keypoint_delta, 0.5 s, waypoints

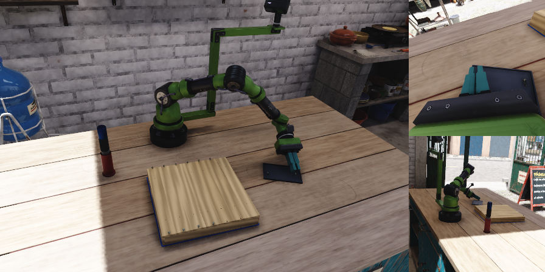R 388 714 891, 17 47 -86, -98 0 -20, 6. Camera 751, 3 55 84, 100 -5 0

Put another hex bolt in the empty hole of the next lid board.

R448421397433567543444565555
